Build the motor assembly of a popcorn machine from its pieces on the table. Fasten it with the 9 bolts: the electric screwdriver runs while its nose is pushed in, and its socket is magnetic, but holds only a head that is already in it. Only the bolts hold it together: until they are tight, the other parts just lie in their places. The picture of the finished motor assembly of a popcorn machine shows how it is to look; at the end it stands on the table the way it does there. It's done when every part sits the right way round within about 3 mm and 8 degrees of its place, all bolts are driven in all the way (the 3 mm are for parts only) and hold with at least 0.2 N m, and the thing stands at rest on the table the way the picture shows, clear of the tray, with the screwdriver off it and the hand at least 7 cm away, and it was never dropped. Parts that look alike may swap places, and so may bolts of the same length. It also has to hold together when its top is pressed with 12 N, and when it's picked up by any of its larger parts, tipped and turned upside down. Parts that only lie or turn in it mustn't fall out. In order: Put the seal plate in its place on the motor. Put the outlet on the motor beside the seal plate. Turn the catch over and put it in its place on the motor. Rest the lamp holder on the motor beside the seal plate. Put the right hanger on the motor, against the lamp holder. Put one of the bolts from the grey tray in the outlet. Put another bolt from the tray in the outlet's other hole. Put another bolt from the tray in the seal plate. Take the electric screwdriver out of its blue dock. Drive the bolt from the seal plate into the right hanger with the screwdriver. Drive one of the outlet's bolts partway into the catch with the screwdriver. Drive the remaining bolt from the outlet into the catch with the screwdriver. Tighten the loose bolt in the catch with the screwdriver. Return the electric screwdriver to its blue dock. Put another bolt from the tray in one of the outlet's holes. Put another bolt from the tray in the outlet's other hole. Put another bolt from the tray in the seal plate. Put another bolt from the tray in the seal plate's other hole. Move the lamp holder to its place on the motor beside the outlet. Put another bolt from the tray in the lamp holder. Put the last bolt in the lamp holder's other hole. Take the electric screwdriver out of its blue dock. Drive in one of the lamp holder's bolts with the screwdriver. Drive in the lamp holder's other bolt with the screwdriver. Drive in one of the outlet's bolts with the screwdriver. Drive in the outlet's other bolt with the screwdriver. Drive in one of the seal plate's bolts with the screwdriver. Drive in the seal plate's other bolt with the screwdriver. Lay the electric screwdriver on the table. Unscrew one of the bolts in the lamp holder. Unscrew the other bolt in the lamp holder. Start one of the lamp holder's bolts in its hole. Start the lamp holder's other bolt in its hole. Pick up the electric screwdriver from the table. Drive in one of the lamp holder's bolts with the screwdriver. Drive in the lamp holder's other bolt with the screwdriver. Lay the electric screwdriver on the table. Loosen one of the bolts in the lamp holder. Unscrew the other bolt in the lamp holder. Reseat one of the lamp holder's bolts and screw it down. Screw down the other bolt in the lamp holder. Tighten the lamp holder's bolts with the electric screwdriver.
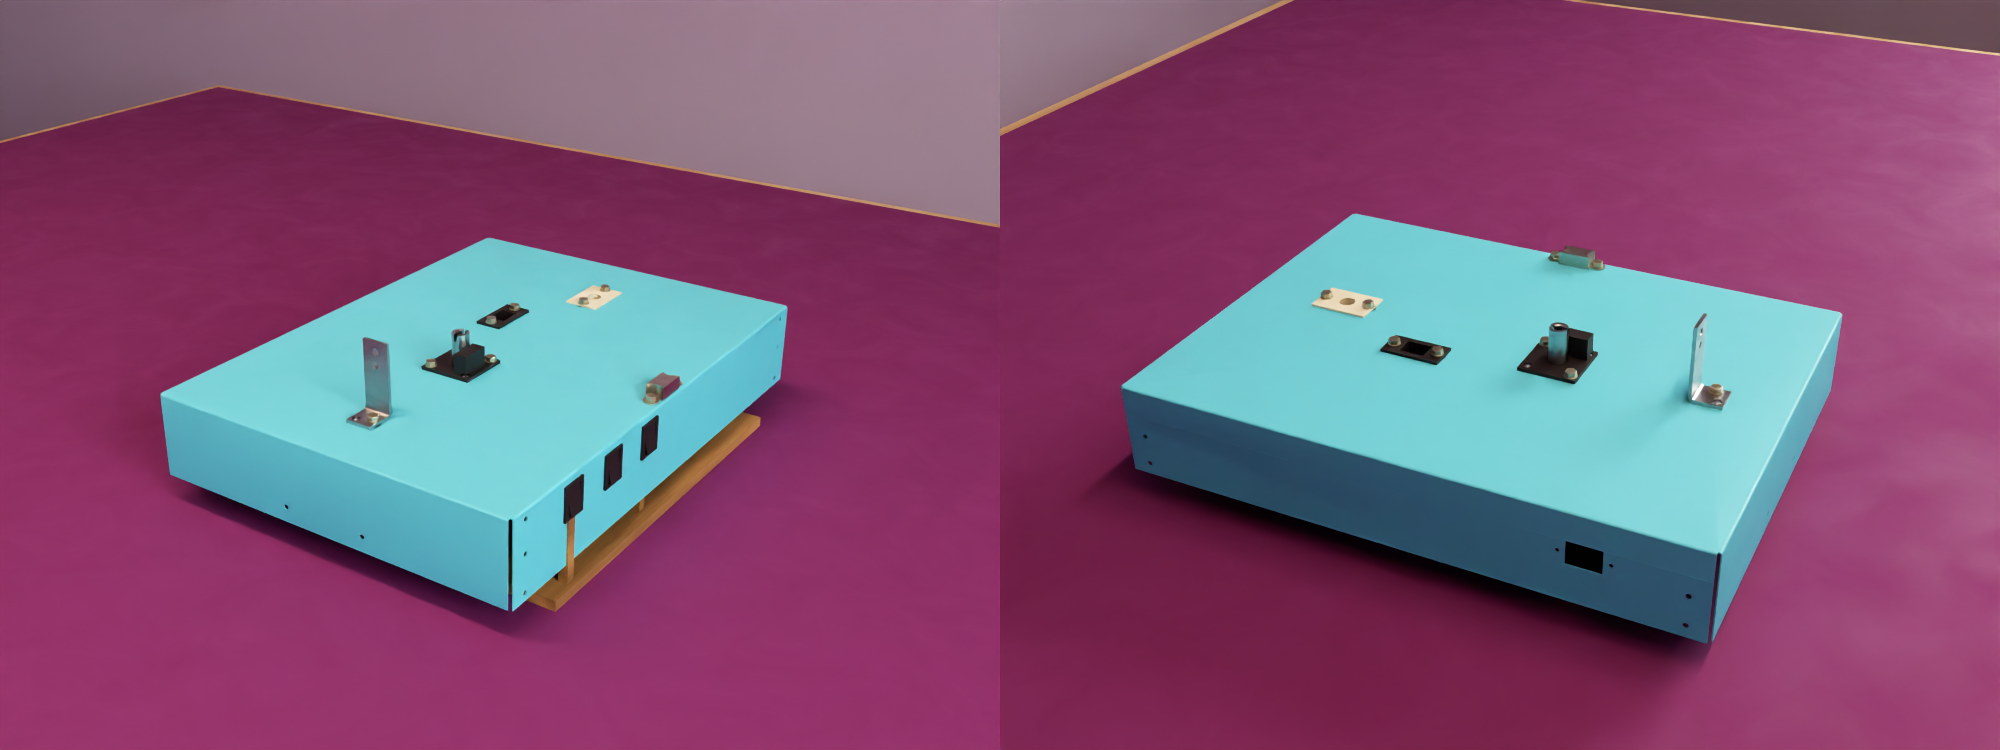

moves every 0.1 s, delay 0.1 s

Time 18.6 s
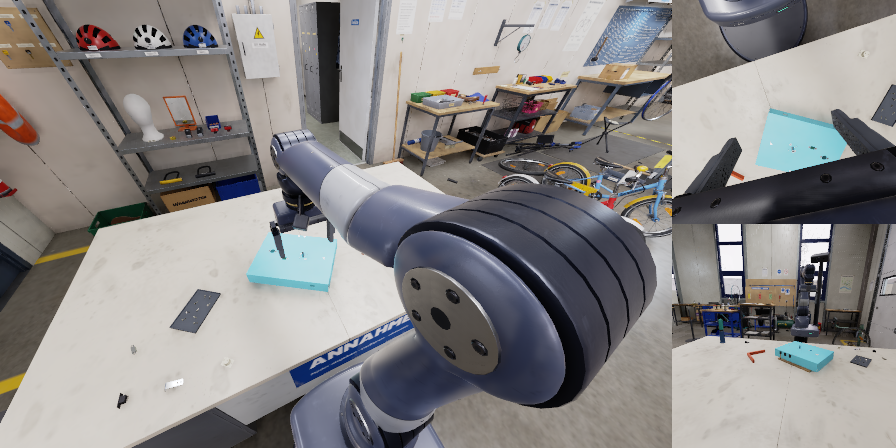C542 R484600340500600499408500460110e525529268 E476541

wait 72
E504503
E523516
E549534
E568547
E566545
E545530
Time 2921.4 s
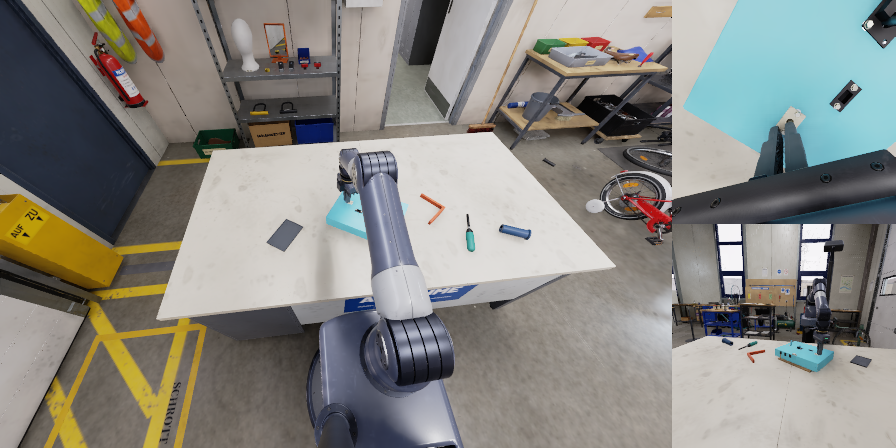C554 R507694425500600499555499416006e518591354 E494554

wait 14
R501499500
hold
hold
hold
R501498500
hold
hold
hold
hold
hold
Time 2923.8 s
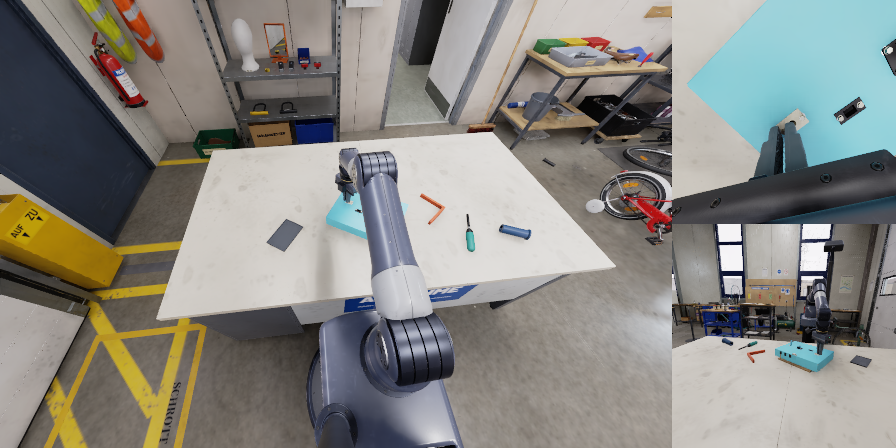C554 R507694426500600498567499425006e518591354 E494554

hold
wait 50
R501498500
hold
hold
hold
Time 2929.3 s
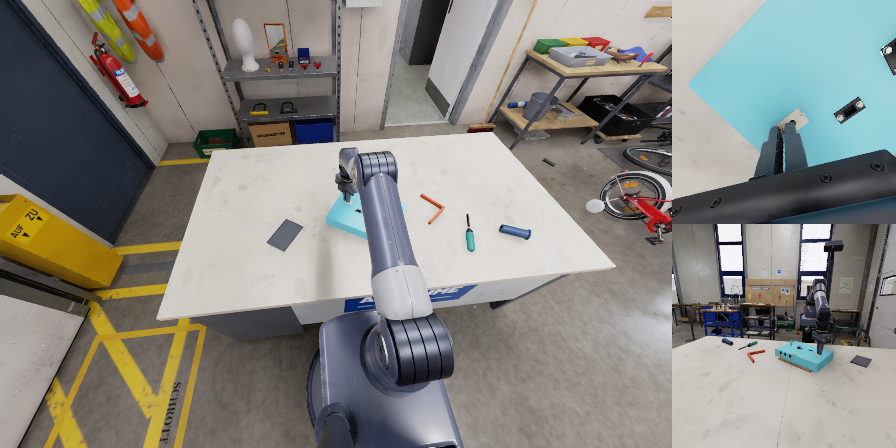C554 R507694426500600498567499425006e518591354 E494554

hold
hold
hold
hold
hold
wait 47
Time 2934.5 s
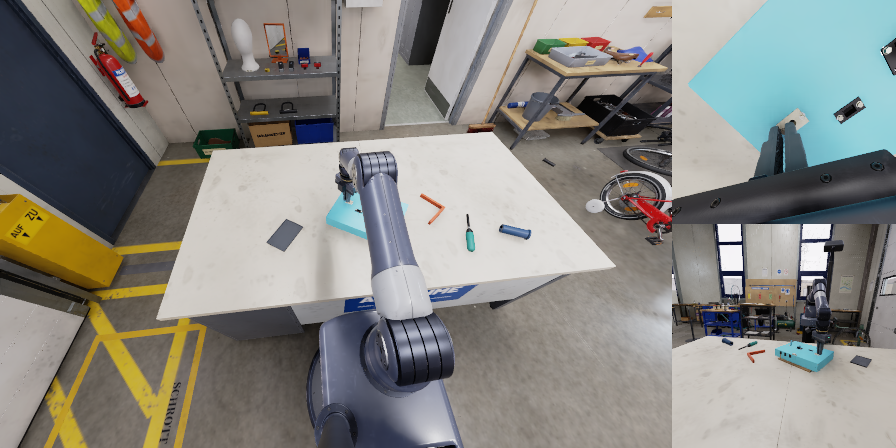C554 R507694426500600498567499425006e518591354 E494554

R500499499
R500500499
R501501499
R501501499
hold
R500500499
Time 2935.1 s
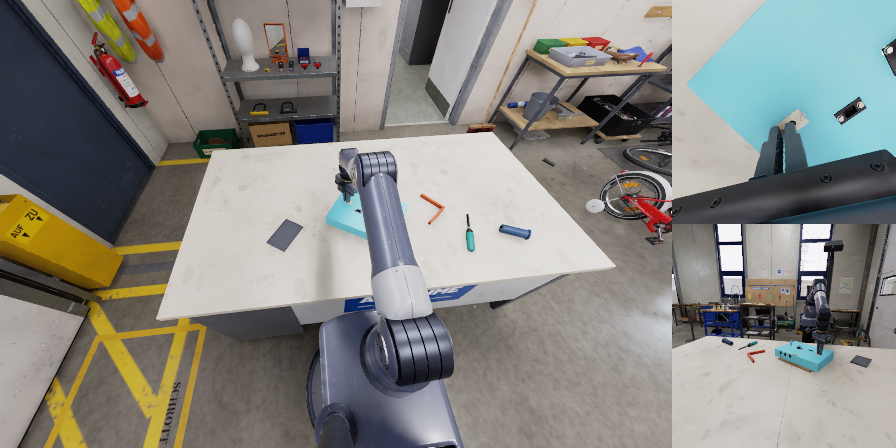C554 R507695426500600498567499425006e518592354 E494554

hold
R501500499
R501500499
hold
hold
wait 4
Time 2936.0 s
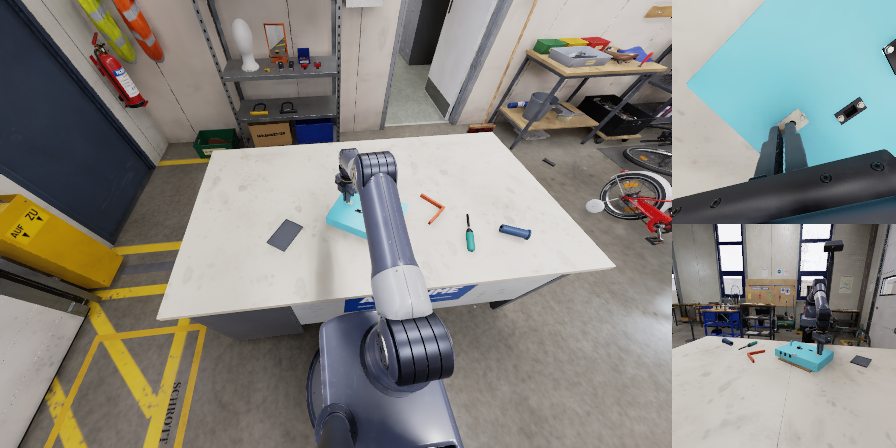C554 R507695426500600499567499425006e518592354 E494554

hold
hold
hold
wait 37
R501500499500500500514
R501500499500500500508
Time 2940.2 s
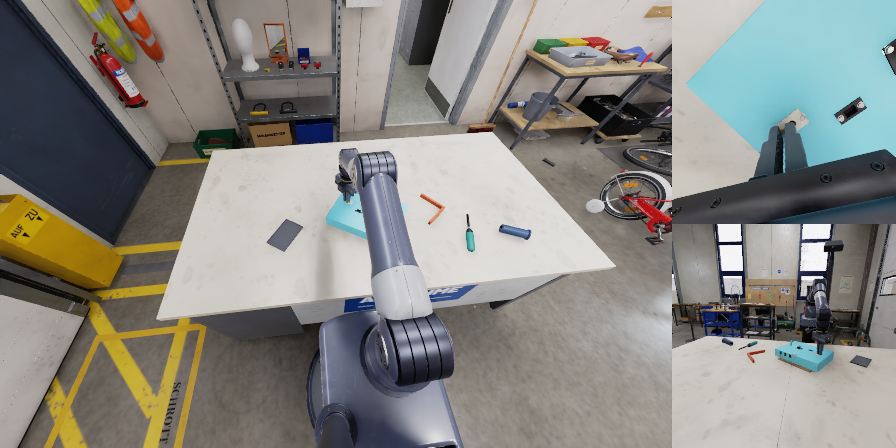C554 R507695426500600499567499425007e518592354 E494554

hold
hold
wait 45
R500499499
R500497499
R500494499
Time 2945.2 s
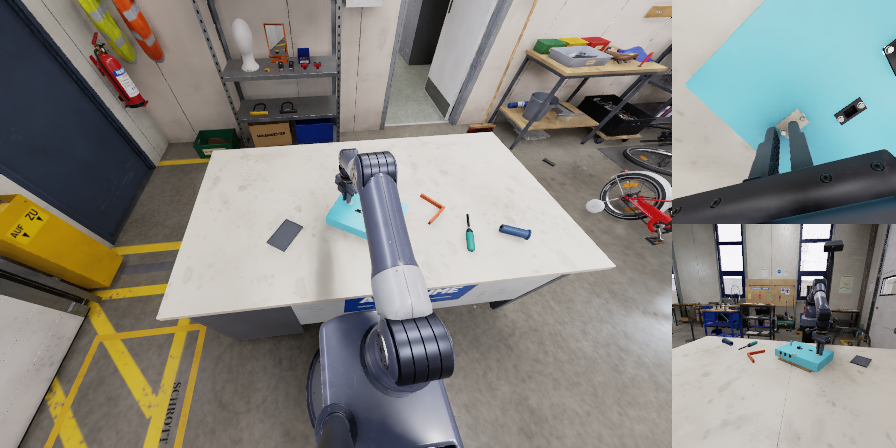C554 R507695426500600498567499425014e518592354 E494554

R501493499
R501494499
hold
hold
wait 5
R500499499500500500503
